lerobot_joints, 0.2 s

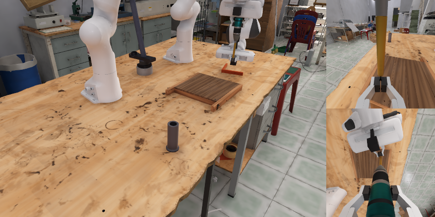R joints 30 21 21 91 -9 70 -37, 506 128 333, 1 -1 -100, 100 0 1, 35. L joints 1 21 4 144 108 78 15, 504 136 150, 26 -96 -9, -97 -26 1, 2. Camera 935 -1072 560, -51 70 -50, 80 59 0
{"right_j1.pos": 29.6, "right_j2.pos": 21.3, "right_j3.pos": 21.5, "right_j4.pos": 91.0, "right_j5.pos": -8.6, "right_j6.pos": 69.6, "right_j7.pos": -37.1, "right_grip.pos": 44, "left_j1.pos": 1.5, "left_j2.pos": 20.7, "left_j3.pos": 4.3, "left_j4.pos": 143.6, "left_j5.pos": 108.2, "left_j6.pos": 78.0, "left_j7.pos": 14.7, "left_grip.pos": 2}

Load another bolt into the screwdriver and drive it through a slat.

{"right_j1.pos": 29.7, "right_j2.pos": 21.5, "right_j3.pos": 21.4, "right_j4.pos": 91.3, "right_j5.pos": -8.7, "right_j6.pos": 69.4, "right_j7.pos": -37.0, "right_grip.pos": 0, "left_j1.pos": 1.5, "left_j2.pos": 20.1, "left_j3.pos": 4.4, "left_j4.pos": 143.8, "left_j5.pos": 108.3, "left_j6.pos": 78.1, "left_j7.pos": 14.9, "left_grip.pos": 4}
